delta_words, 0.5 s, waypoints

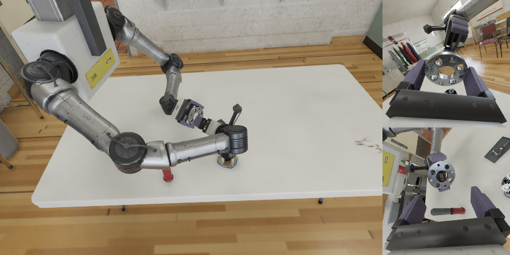R 24 630 614, -48 41 78, 75 65 12, 94. L -26 654 700, 69 -21 -69, -48 60 -65, 80. Base. Camera 940, -4 72 69, 100 6 0

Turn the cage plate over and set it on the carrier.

R left 20 up 3 away 20 tipaway 4 ccw 1 L right 6 up 9 near 23 tipnear 2 cw 11 tipright 12 close 12 B500500500
